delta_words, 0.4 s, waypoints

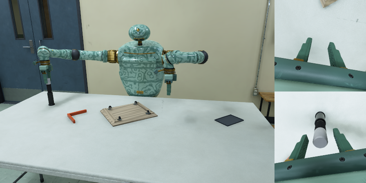R -674 387 1519, 0 100 0, -2 0 100, 60. L 190 410 1257, 1 100 -1, 22 1 97, 40. Base. Camera 578, -1 30 95, 100 2 0

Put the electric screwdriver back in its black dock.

R right 1 up 68 near 2 tipaway 0 L right 0 B500500500
